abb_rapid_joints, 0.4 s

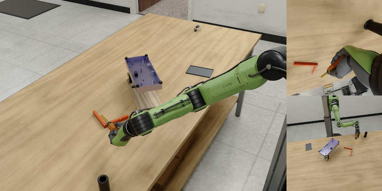R joints 12 47 90 -93 -64, 418 -611 128, -27 -94 -21, 51 4 -86, 20, tips 15 30 124, 24 63 125, 5 67 125, -10 43 56. Torso joints 663. Base. Camera 964 127 937, -57 -59 -58, -70 71 -4
MoveAbsJ [12.2,46.6,90.3,-93.4,-64.3], vmax, fine, tool0;
g_MoveTo 19.8;
Set_thumb [15.2,30.0,124.2];
Set_index [23.6,62.9,125.2];
Set_middle [5.4,66.7,125.0];
Set_ring [-10.0,42.9,55.9];
Set_torso [663.3];
Set_base [0.0,0.0,0.0];

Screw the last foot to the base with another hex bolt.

MoveAbsJ [5.3,45.2,89.7,-86.2,-60.6], vmax, fine, tool0;
g_MoveTo 4.8;
Set_thumb [16.2,58.1,113.1];
Set_index [21.6,51.0,121.1];
Set_middle [5.5,48.4,117.1];
Set_ring [-9.9,42.8,55.9];
Set_base [-0.2,0.0,0.0];
